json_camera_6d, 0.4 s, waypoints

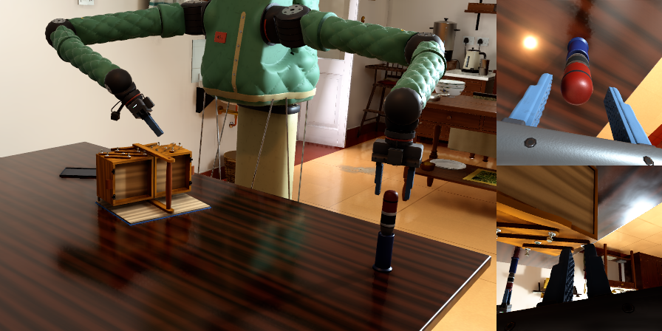R -293 -109 1937, 62 78 6, 0 -7 100, 14. L 348 63 1427, -5 96 27, 92 15 -35, 59. Camera 631, 5 -96 -27
{"right": {"position": [-0.293, -0.109, 1.937], "rotation": [-0.783, 0.620, 0.042, -0.004, -0.073, 0.997], "gripper": 0.014}, "left": {"position": [0.348, 0.063, 1.427], "rotation": [0.377, -0.229, 0.898, 0.925, 0.146, -0.351], "gripper": 0.059}}

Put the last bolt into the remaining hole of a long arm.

{"right": {"position": [-0.362, -0.106, 1.976], "rotation": [-0.804, 0.433, -0.408, -0.313, 0.276, 0.909], "gripper": 0.013}, "left": {"position": [0.348, 0.064, 1.426], "rotation": [0.377, -0.229, 0.898, 0.925, 0.147, -0.351], "gripper": 0.059}}
